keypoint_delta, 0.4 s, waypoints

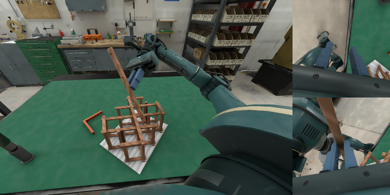R -47 179 289, -33 37 -87, -75 45 48, 13. L -449 293 55, 0 100 0, 10 0 100, 37. Base. Head -35 38. Camera 565, 0 61 79, 100 0 0

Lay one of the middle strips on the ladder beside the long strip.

R476517502502534515534533506 L500500500
